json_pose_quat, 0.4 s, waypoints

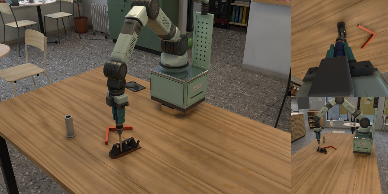R 525 90 195, -1 0 -100, -18 -98 0, 31. Camera 1294 986 883, -65 -62 -45, -69 73 -1
{"arm": {"position": [0.525, 0.090, 0.195], "rotation": [0.001, -0.996, 0.091, 0.005], "gripper": 0.031}}

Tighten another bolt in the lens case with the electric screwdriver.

{"arm": {"position": [0.525, 0.090, 0.191], "rotation": [0.001, -0.996, 0.091, 0.002], "gripper": 0.000}}
